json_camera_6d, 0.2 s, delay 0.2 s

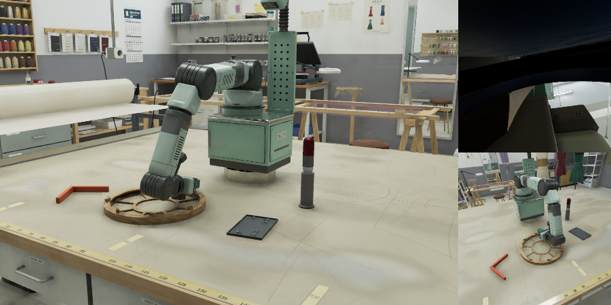R -112 101 1485, 40 3 92, -91 -9 40, 6. Camera 465, 0 -98 -22
{"arm": {"position": [-0.112, 0.101, 1.485], "rotation": [-0.096, 0.995, 0.007, -0.912, -0.091, 0.400], "gripper": 0.006}}

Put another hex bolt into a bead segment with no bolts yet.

{"arm": {"position": [-0.113, 0.103, 1.486], "rotation": [-0.097, 0.995, 0.004, -0.912, -0.091, 0.399], "gripper": 0.000}}
